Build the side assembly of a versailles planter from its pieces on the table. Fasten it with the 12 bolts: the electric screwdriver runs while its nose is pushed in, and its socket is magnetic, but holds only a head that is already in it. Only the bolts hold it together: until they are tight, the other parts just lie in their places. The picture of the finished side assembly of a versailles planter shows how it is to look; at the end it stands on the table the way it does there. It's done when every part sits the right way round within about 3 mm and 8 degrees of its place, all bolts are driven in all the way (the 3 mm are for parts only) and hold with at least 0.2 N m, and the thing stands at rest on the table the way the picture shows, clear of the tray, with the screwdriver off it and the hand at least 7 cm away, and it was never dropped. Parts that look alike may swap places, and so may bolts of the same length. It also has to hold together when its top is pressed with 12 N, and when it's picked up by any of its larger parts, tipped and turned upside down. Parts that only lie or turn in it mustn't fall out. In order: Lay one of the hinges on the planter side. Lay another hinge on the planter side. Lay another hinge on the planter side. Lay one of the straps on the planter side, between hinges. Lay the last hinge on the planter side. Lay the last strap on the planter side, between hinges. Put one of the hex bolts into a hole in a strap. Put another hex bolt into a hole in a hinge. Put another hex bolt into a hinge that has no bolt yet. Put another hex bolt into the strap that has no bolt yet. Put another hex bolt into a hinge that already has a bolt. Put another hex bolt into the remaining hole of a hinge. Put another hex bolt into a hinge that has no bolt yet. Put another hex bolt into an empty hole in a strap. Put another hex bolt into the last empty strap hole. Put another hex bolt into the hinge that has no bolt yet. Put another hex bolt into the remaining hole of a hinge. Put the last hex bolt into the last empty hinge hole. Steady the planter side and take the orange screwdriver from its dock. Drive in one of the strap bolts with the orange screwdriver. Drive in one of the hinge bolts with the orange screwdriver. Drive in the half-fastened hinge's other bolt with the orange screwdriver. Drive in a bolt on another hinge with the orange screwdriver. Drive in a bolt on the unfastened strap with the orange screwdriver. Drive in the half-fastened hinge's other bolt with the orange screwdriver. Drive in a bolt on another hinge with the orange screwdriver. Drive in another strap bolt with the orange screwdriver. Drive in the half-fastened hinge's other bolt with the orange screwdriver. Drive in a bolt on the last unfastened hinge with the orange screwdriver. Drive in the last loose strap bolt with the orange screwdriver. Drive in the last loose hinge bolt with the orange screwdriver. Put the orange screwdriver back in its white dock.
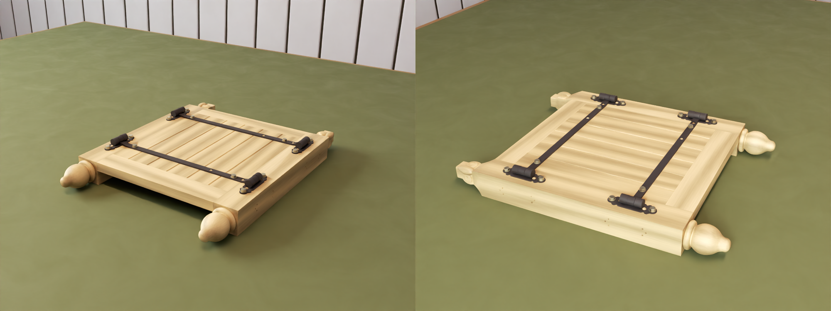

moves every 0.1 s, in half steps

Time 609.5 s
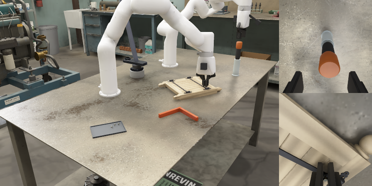C523 R594636597500599486588493452006e501523603 L662583665500600500437500423062e613539757

R500500500500500500514
R500500500500500500508
hold
hold
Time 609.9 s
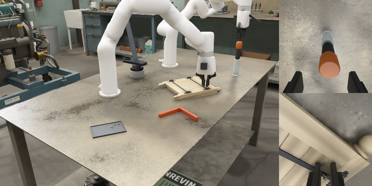C523 R594636597500599486587493452017e501523603 L662583665500600500437500423062e613539757

R498496500
R500484500
R494468492504502498500
R482454480512510494500
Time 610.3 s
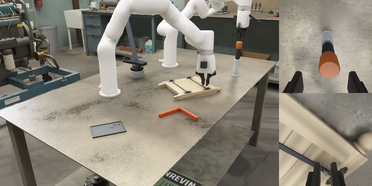C523 R593633597501599487587493452014e499521602 L662583665500600500437500423062e613539757

R459452461520518488500
R437458448530526483500
R424468440533532479506
R416478434533534475500
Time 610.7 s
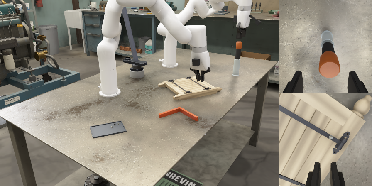C523 R584625589509600502579494439014e484512597 L662583665500600500437500423062e613539757

R414484436533534471500
R418488434529534471500
R418492432525534471500
R416494434523534471500
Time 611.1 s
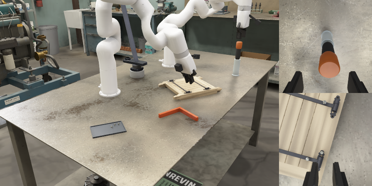C523 R565621573535592520558496418020e466507598 L662583665500600500437500423062e613539757

R412496434521534469500
R412496438519534470500
R413500440515534470500
R414500440513534470500
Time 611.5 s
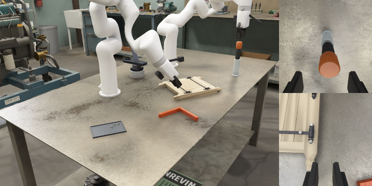C523 R546620560558579520535498406020e453506600 L662583665500600500437500423062e613539757

R412502438511534470500
R412502436509534470500
R410508436505534472500
R408510434503534474500
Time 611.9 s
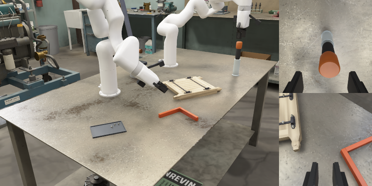C523 R528621547577563507510499401020e444507602 L662583665500600500437500423062e613539757

R408512436501534476500
R406512436499536478500
R411512442500536480500
R406512436500538484500
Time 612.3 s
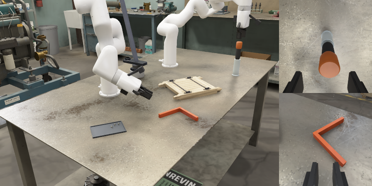C523 R508623534586549486484500401020e445506600 L662583665500600500437500423062e613539757

R410514436498538488500
R410516432498538492500
R412520436498538496500
R412522434498538500500
